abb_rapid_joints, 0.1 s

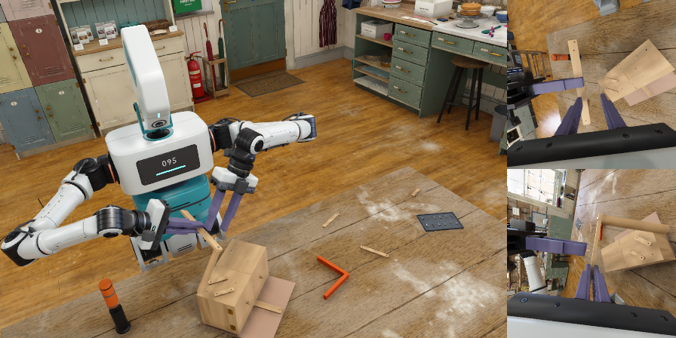R joints 81 47 -64 107 -55 64 -132, 410 -7 1109, -11 83 -54, 9 -53 -84, 6. L joints 106 41 -79 103 -66 75 -106, 448 38 1123, 10 -53 -84, -11 83 -54, 44. Torso joints 352. Base. Camera 1274 -194 1854, -77 34 -55, 45 89 -8
T_ROB_R: MoveAbsJ [80.7,46.5,-64.5,107.1,-55.2,64.3,-132.0], vmax, fine, tool0;
T_ROB_R: g_MoveTo 5.9;
T_ROB_L: MoveAbsJ [105.7,40.7,-79.4,102.9,-65.7,75.2,-106.0], vmax, fine, tool0;
T_ROB_L: g_MoveTo 44.2;
Set_torso [351.8];
Set_base [0.0,0.0,0.0];

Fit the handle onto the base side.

T_ROB_R: MoveAbsJ [80.7,46.6,-64.4,107.1,-55.2,64.3,-132.1], vmax, fine, tool0;
T_ROB_R: g_MoveTo 0.0;
T_ROB_L: MoveAbsJ [105.7,40.1,-79.5,102.5,-65.9,75.1,-105.8], vmax, fine, tool0;
Set_base [-0.1,0.0,0.0];
